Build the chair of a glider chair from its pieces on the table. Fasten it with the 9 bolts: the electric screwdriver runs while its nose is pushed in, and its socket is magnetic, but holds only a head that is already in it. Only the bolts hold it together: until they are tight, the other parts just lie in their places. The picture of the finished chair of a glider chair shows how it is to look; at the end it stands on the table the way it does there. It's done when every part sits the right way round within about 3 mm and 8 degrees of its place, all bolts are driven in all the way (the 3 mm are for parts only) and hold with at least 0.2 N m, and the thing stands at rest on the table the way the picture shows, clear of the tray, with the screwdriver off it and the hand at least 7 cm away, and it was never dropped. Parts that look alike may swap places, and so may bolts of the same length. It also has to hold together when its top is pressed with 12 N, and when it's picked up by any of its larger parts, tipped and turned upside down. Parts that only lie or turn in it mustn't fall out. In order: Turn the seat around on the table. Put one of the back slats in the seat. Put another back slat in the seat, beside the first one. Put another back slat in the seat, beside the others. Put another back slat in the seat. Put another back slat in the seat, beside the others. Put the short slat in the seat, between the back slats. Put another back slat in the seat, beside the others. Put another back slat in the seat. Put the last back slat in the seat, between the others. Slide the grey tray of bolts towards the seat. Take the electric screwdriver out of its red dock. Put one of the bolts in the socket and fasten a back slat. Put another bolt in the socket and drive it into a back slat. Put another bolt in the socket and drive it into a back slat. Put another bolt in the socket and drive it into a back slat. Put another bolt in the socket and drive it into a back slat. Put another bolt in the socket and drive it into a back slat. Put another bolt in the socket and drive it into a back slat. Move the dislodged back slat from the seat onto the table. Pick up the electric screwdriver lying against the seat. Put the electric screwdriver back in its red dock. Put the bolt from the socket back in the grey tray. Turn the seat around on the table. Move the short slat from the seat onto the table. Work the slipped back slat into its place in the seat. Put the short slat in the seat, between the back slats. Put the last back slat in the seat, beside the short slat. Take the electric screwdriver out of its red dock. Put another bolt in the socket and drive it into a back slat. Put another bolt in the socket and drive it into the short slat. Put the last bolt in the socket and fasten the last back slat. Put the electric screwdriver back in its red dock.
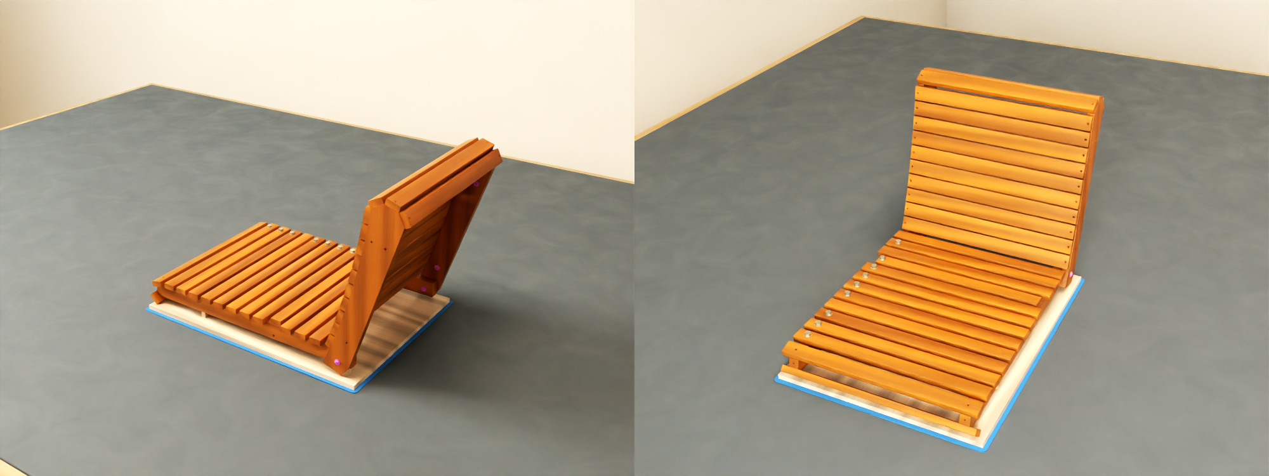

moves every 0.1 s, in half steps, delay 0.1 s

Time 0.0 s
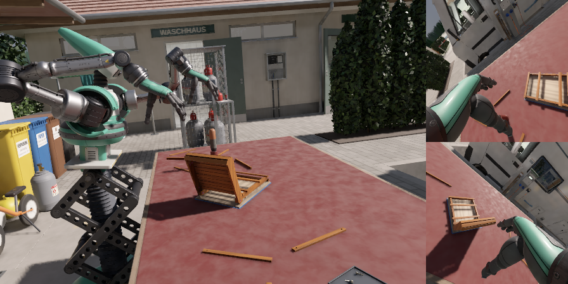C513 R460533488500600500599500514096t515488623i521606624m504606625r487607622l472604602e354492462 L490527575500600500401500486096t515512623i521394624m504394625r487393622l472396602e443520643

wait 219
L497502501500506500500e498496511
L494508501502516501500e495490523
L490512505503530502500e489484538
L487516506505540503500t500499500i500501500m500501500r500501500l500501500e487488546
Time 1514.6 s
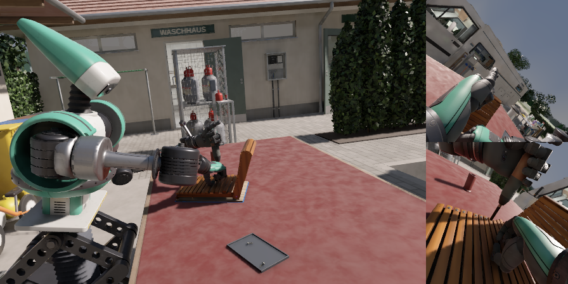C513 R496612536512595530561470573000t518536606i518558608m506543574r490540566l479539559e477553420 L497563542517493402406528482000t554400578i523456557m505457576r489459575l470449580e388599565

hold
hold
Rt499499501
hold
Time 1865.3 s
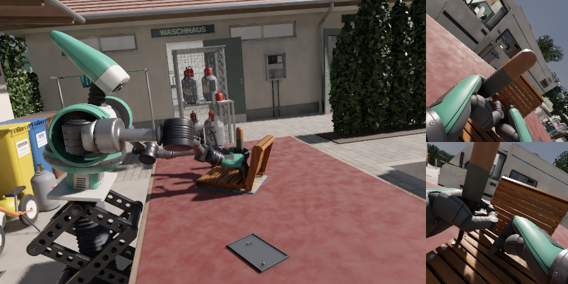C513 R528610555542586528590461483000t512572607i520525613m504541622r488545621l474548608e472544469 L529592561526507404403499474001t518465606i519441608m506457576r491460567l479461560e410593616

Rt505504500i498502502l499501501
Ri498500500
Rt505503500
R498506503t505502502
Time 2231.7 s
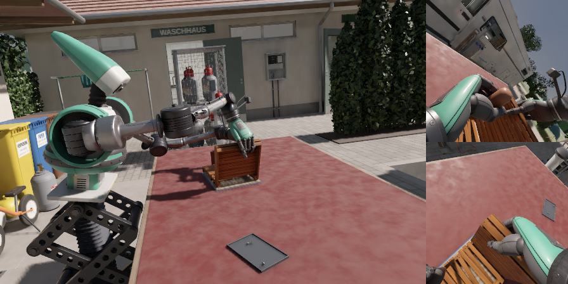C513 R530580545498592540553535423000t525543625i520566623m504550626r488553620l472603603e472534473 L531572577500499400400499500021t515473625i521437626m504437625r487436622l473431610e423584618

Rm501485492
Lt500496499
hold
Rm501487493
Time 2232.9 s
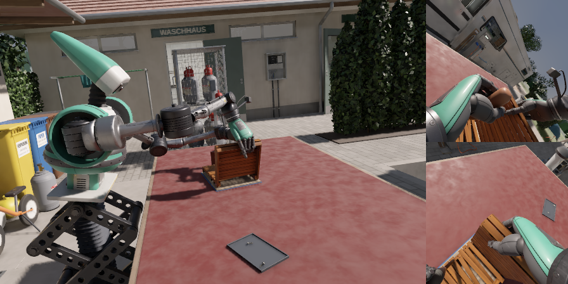C513 R530581544499592539553533422000t525543625i520566622m504549625r488553620l472603603e472534473 L531572577500499400400499500020t514473625i521437626m504437625r487436622l473431610e424584618

hold
Rm502484492
Ri500487497
Ri500489498
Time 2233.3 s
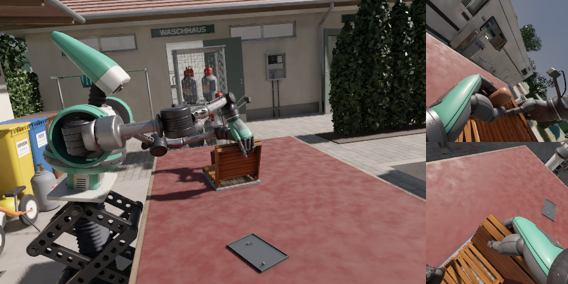C513 R530581545498592539553534422000t525543625i520566623m504550625r488553620l472603603e472534473 L531572577500499400400499500021t514473625i521437626m504437625r487437621l473431610e424584618

hold
hold
hold
hold
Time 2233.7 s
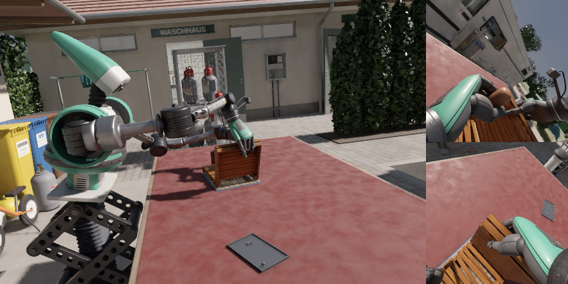C513 R530580545499592539553533422000t525543625i520567623m503549625r488554621l472603603e472534474 L531572577500499400400499500020t514472625i521437626m504437625r487437621l473431610e424584618

Rm502486493
Ri501488497
Rm502488493
Rm502484492
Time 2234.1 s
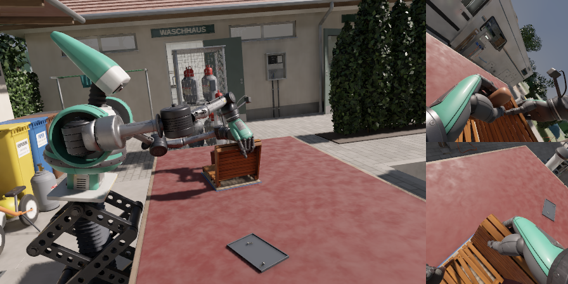C513 R530581544499592539553534422000t526543625i520566623m504549625r488553620l472603603e472534473 L531572577500499400400499500020t514472625i521437626m504437625r487437622l473430610e424584618

Rm502485493
hold
hold
hold
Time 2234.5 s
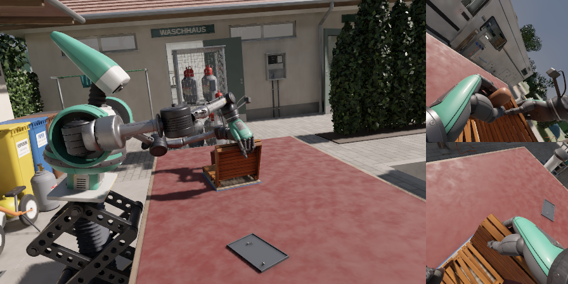C513 R530580545499592539553533422000t525543625i520566622m503549625r488554620l472603603e472534474 L531572577500499400400499500020t514472625i521437626m504437625r487436622l473431610e424584618

Rm502485492
hold
hold
hold
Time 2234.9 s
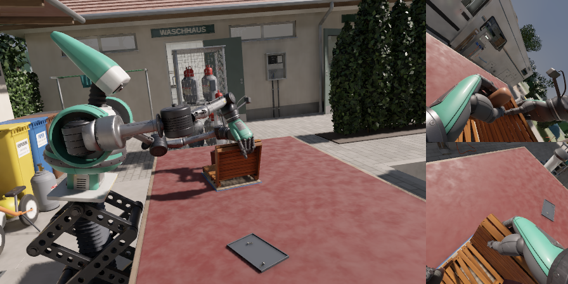C513 R530581545499593538553532422000t525543625i520566622m504549625r488553620l472603603e472534474 L531572577500499400400499500020t514473625i521437626m504437625r487437622l473430610e424584618

Ri500490498
hold
hold
Rm501487493 L499500502
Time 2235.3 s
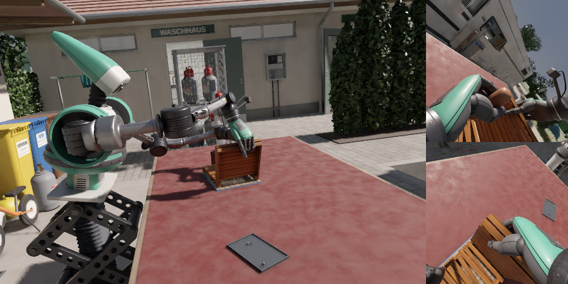C513 R530581545498592539553534422000t525543625i520566622m504550625r488553620l472603603e472534473 L531572577500499400400499500020t514473625i521437626m504437625r487437622l473430610e424584618

Rm502484493
Rm501485493
hold
Ri501489498m501487493
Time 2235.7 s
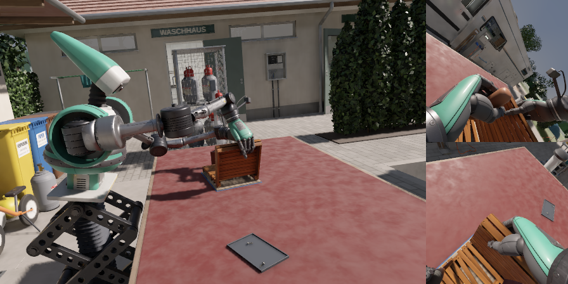C513 R530581545499592538553533422000t525543625i520566622m504550625r488553620l472603603e472534474 L531572577500499400400499500021t515473625i521437626m504437625r487437622l473430610e424584618

Rm502484492
hold
hold
hold
